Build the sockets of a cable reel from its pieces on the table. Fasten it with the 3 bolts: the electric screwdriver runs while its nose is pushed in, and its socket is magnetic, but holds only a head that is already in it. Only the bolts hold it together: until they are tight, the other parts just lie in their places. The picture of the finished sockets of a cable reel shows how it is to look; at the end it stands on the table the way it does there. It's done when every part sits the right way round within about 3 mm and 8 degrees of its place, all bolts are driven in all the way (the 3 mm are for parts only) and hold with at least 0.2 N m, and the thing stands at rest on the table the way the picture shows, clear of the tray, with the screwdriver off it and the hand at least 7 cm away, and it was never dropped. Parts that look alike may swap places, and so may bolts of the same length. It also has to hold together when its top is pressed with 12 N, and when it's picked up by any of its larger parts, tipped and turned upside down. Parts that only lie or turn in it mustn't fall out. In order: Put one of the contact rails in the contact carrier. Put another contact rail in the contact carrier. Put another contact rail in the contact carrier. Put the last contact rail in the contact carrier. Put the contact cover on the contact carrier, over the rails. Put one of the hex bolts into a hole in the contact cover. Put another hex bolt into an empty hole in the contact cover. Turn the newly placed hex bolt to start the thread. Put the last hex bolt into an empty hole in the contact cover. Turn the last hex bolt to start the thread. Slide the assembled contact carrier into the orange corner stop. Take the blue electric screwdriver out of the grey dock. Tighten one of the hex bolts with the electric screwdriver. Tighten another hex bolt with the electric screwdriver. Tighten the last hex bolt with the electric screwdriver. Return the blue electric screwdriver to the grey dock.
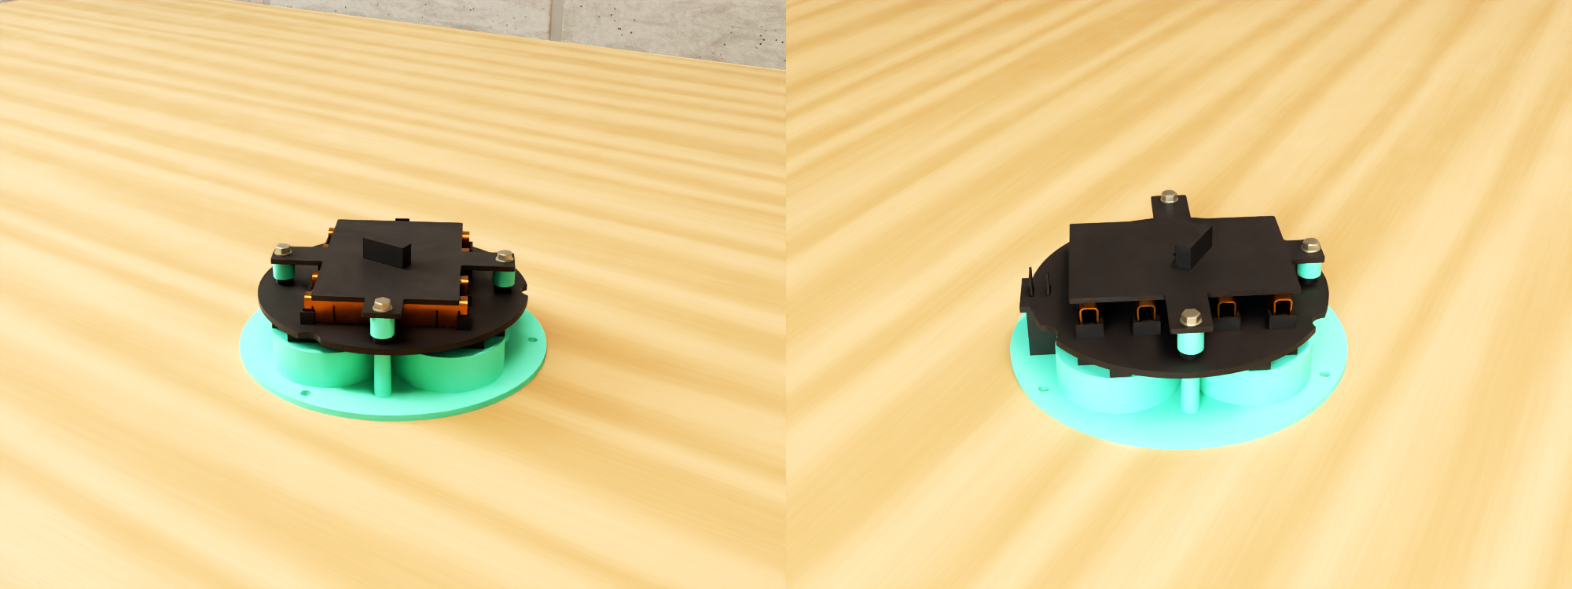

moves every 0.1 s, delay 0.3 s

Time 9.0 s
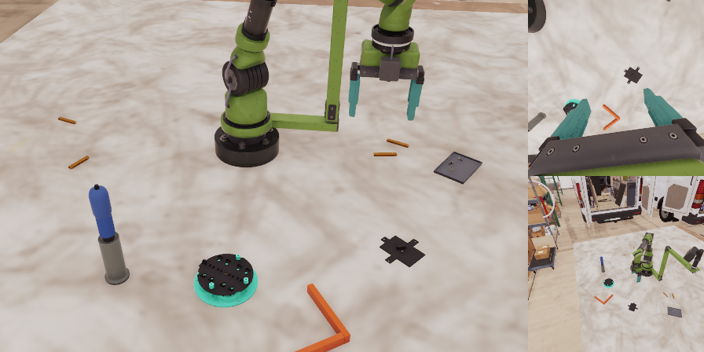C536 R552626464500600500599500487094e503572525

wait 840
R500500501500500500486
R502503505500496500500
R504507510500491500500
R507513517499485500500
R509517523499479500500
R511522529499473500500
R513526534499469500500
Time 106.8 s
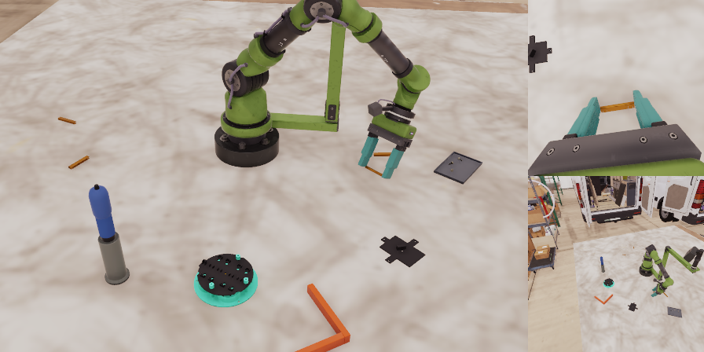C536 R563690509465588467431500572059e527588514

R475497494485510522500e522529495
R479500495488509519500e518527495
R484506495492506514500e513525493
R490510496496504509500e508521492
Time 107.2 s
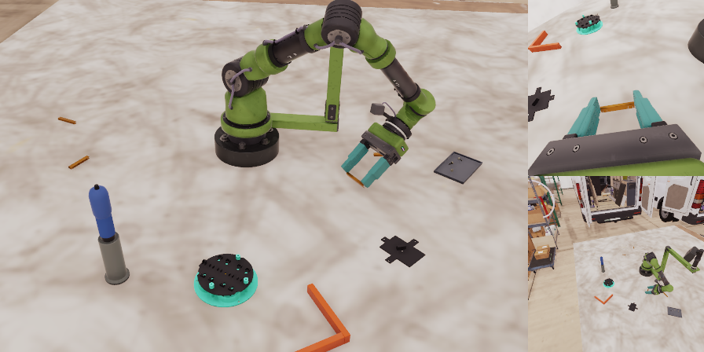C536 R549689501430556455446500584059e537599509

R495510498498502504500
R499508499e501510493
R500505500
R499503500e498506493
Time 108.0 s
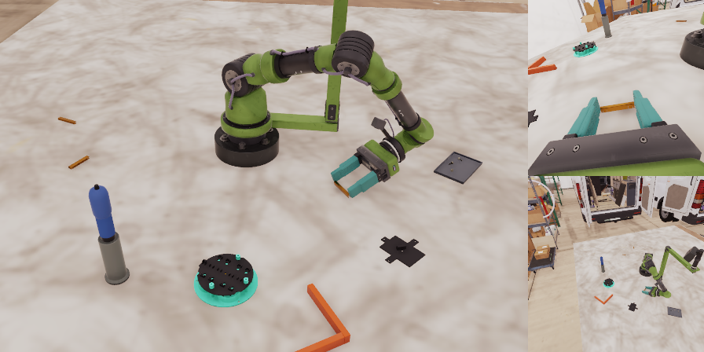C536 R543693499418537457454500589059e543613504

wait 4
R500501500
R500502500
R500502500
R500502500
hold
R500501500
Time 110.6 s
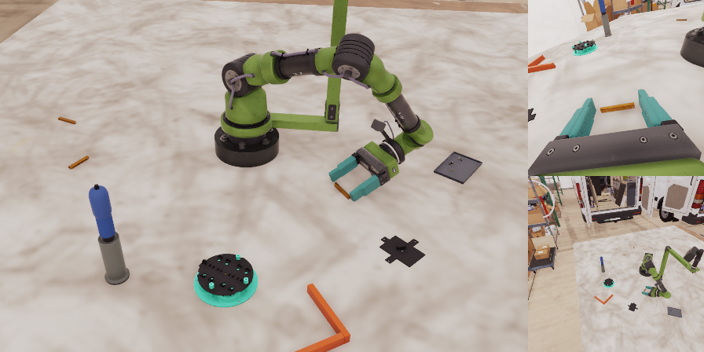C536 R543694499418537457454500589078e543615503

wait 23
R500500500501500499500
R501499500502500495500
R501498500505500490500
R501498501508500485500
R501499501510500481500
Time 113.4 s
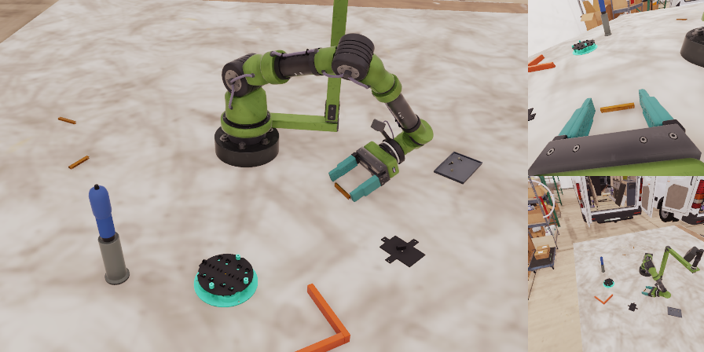C536 R543694499418537457454500589078e543615503

R502500501512500477500
R503502502514500474500e447490468
R503503502514500473500
R503503501514501473500
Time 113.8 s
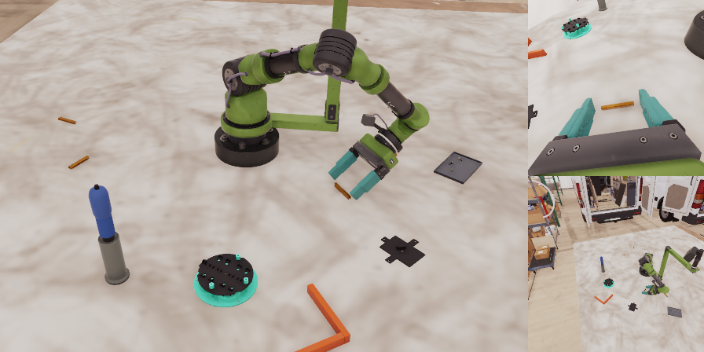C536 R544694499430561463453500588078e532609496

R502503501515501473500e434507475
R502503501515500474500
R502503501513500476500
R502503501511500479500
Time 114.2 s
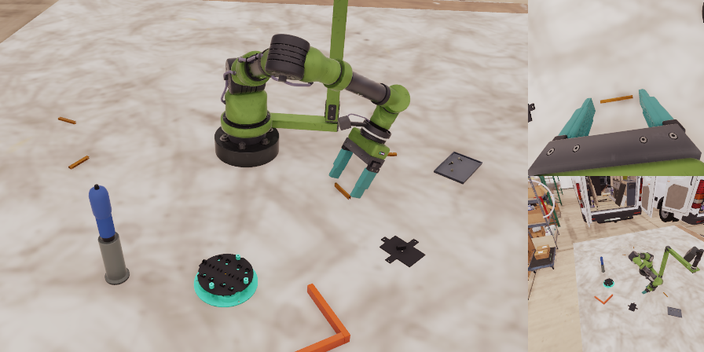C536 R545695500461590479454501589078e509606483

R501503500508500484500e458520493
R501504500505500490500
R500504500503501495500
R500503500501500498460
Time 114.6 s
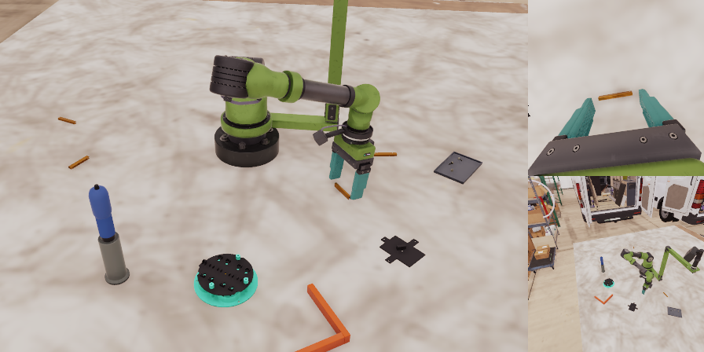C536 R546696501494600496454500589078e483612476

R500502500500500500460
R500501500500500501460
hold
R499500499500500500460
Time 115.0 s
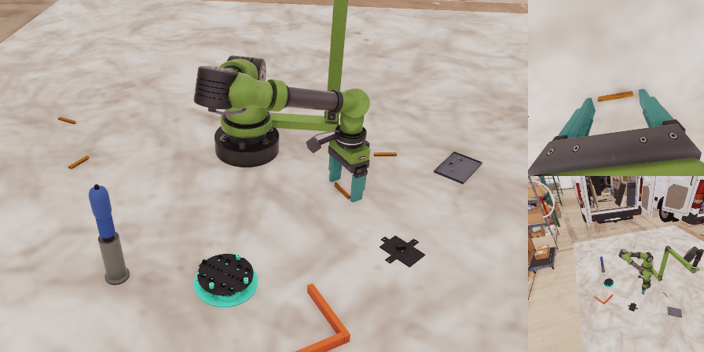C536 R546697501501600500454500589078e475617475

R499500500500500500460
R500500500500500500490
R500500500500500500490
R500500500500500500490
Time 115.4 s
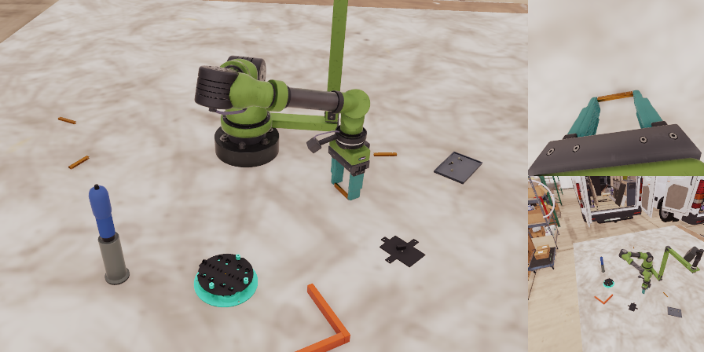C536 R546697500500600500454500589059e475617475

R500500500
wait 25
R500499500
R500493500
R499488498500501500500
R493485491500504500500
R486485482500507500500e476494508
R478490473500510500500
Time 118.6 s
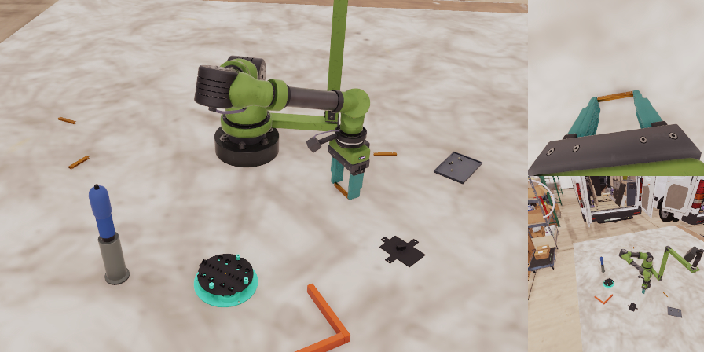C536 R546697501500600500454500589059e475616475

R472495467500512500500
R469497465500514500500e464499514
R470497464500515501500
R470497464499515501500
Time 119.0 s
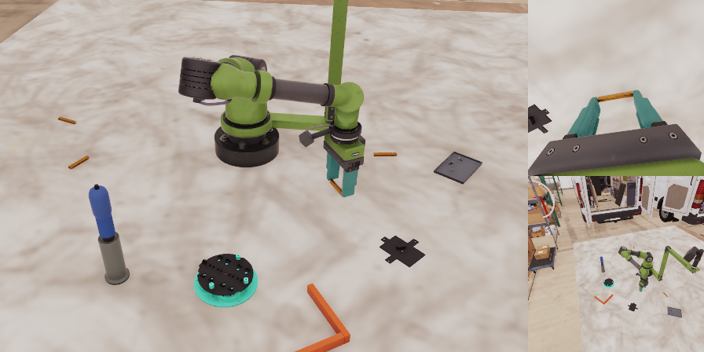C536 R540691493501600500463500593059e466614479

R469497463499515501500e474500515
R469497463500515500500
R469497463500515500500
R469497462499514500500
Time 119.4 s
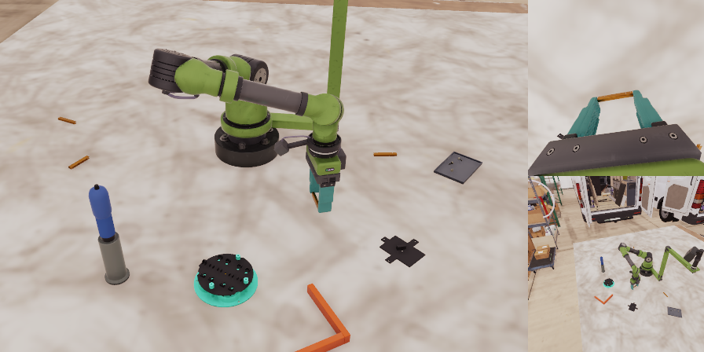C536 R529689480500600500481500598059e452613485

R470497462499514500500e488501508
R470497462500515501500
R469497463500515501500
R469496463500515500500e495503503
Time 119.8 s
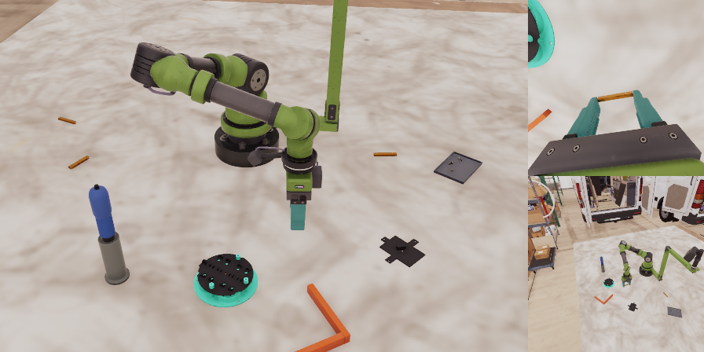C536 R514688462501600500505500600059e443613491

R469496463499515500500
R469497464499514500500
R470497465500514500500e501504497
R474497469500512501500
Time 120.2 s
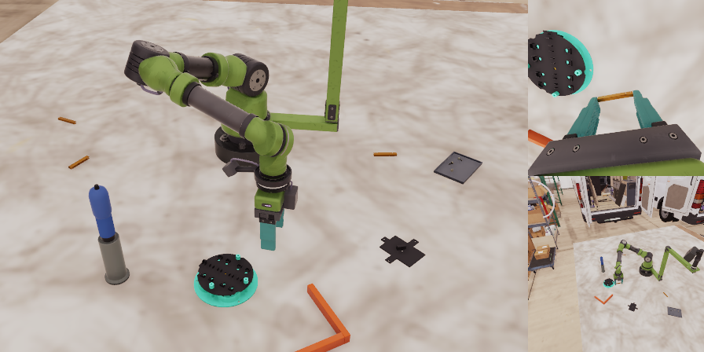C536 R500686446500600500527500596059e440614493

R479499474500510501500
R485503481499507500500
R490506488499505500500
R495507495
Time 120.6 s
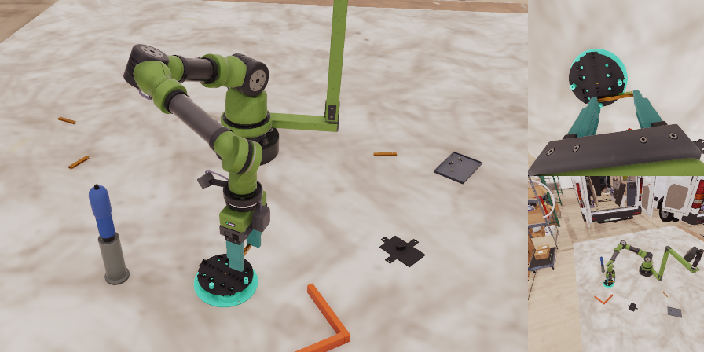C536 R488685432500600500546500589059e440615492

R499506498
R501505500500500500500
R501504500
hold
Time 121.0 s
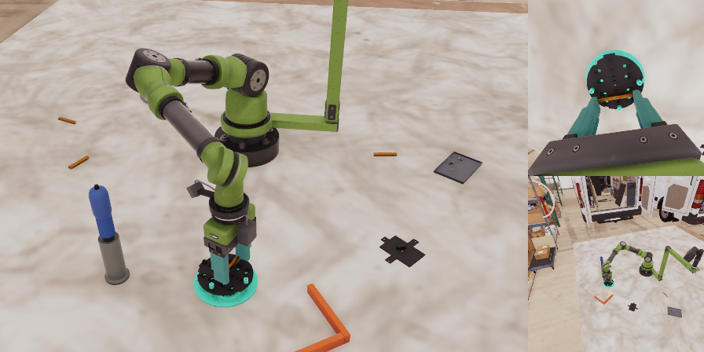C536 R483687426500600500553500585059e441617490

hold
hold
hold
hold
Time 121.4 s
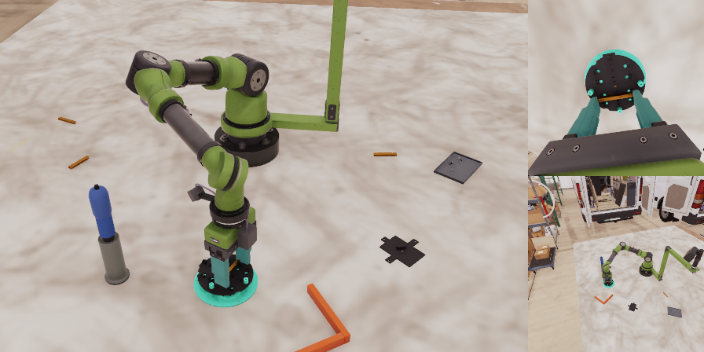C536 R483689426500600500553500585059e441618490

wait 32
R501502501
R501504502
R501506502
R500506501
R500507500
hold
R500507500
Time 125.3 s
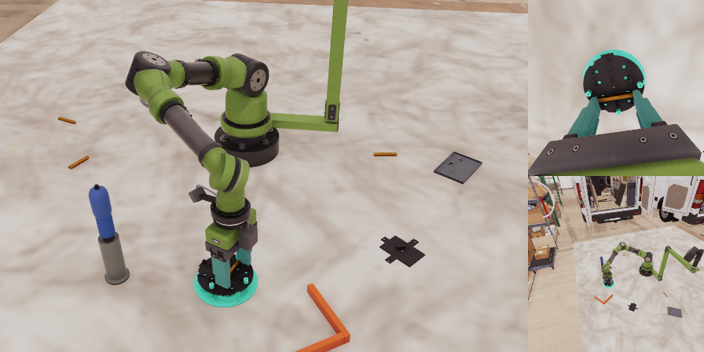C536 R483690426500600500553500585059e441618490

hold
R499505501
R499504501
hold
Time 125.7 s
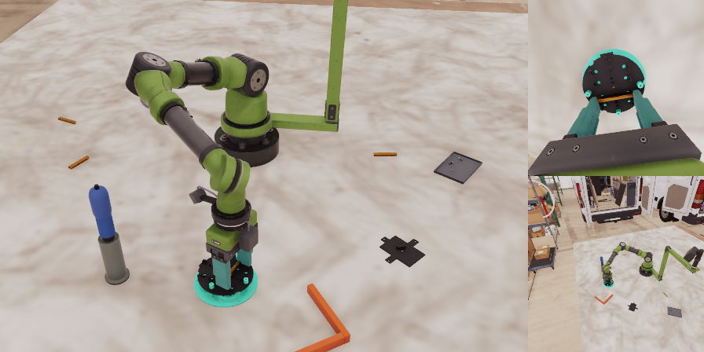C536 R484690426500600500553501585059e441618490

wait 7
Re531454503
hold
hold
hold
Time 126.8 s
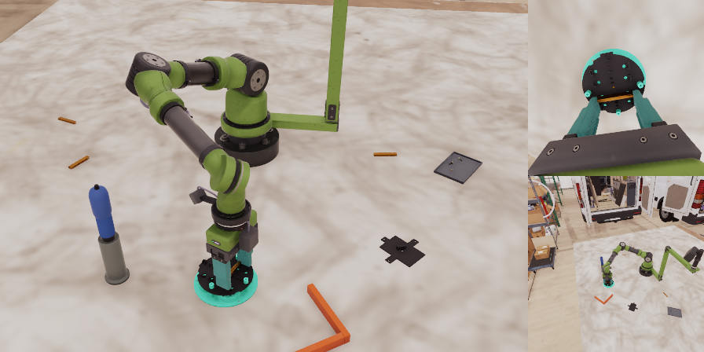C536 R484691426500600499553501585059e441618490

hold
hold
hold
hold
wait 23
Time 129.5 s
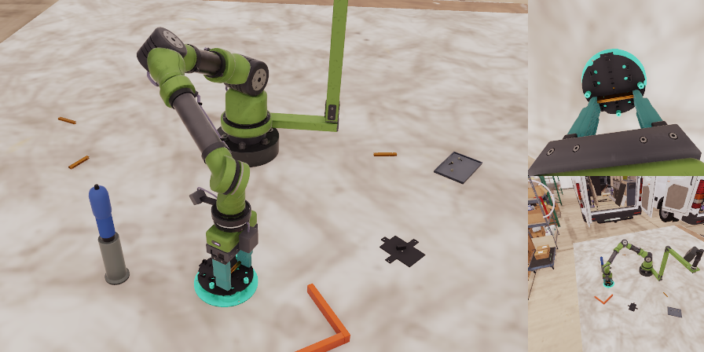C536 R484691426500600500552501585059e449607491

hold
hold
hold
R499504500
hold
R499505500
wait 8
Re518484501
hold
hold
R499504501
hold
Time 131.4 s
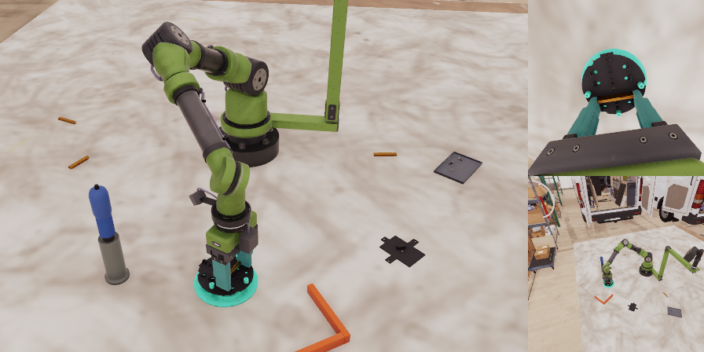C536 R484691426500600500553500585059e452604491

hold
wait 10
R500503500
hold
hold
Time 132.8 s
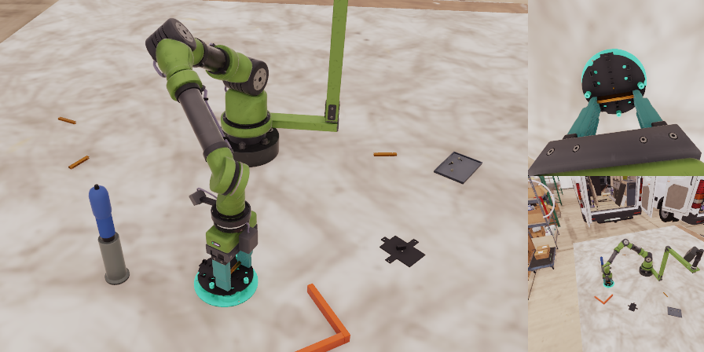C536 R484691426500600500553500585059e454602491

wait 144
R500500500
R500495500
R502487498499500499500
R505480495499500498500
R512484488497500495500
R522495480494500491500
R526508477494500489500
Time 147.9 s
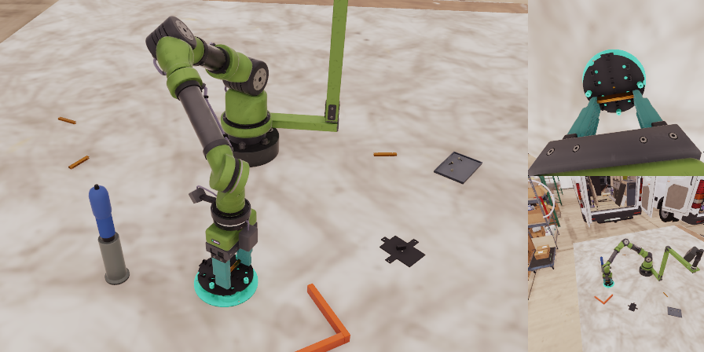C536 R484689426500600499552500585059e454601492

R523517480494500491500
R516521486496500494500
R508520493497500496500
R503516497
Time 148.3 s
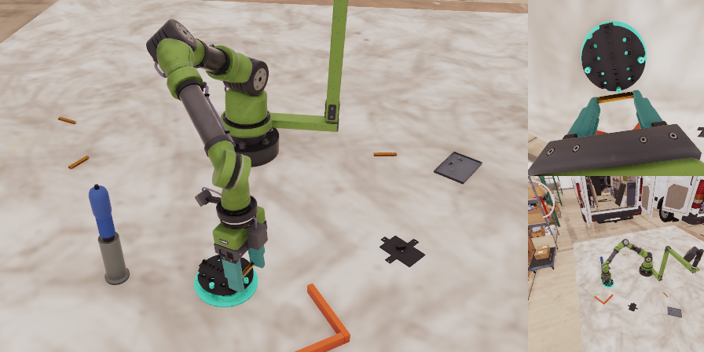C536 R490686420509599494553500585059e454604489

R500511499e496508497
R500507500
R499504500
R500502500
